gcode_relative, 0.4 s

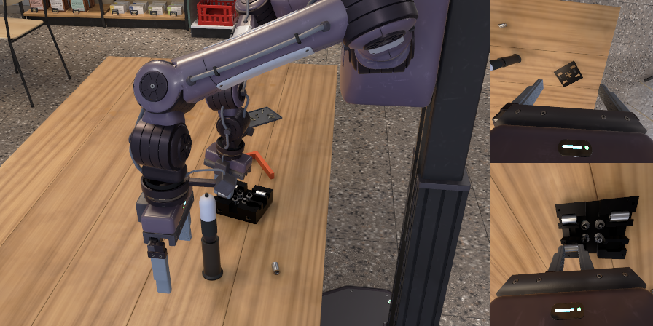R 415 33 59, 16 -5 -99, -95 27 -17, 25. L 377 560 301, 0 0 -100, 0 100 0, 110. Base. Camera 144 1197 896, 15 -83 -53, -99 -17 -3

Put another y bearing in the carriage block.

T1 G91 G1 X-3.0 Y0.8 Z0.4 A0.2 B1.5 C0.0 S0.5
